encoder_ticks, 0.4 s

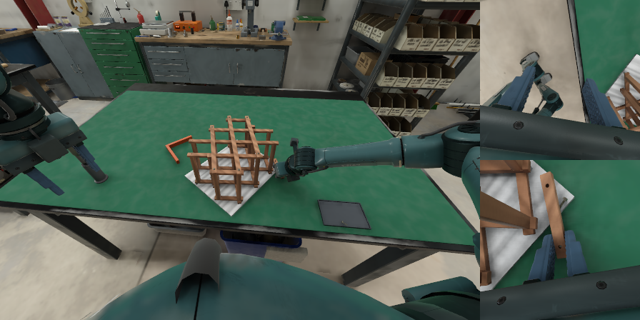R joints 80 49 -115 97 -136 44 72, 537 -254 23, 50 3 -87, 4 -100 0, 15. L joints 101 65 -88 115 -81 99 100, 402 288 273, 1 1 -100, 76 -64 0, 62. Torso joints 390. Base. Head -9 45. Camera 110 -13 560, 70 -12 -71, -16 -99 0
2961,2605,743,3154,505,2548,2864,15,3193,2791,1046,3352,1123,3172,3185,62,390,0,0,2048,1940,2559

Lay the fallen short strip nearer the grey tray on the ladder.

2976,2615,748,3171,520,2561,2853,0,3193,2791,1046,3352,1123,3173,3185,62,390,0,0,2048,1940,2559
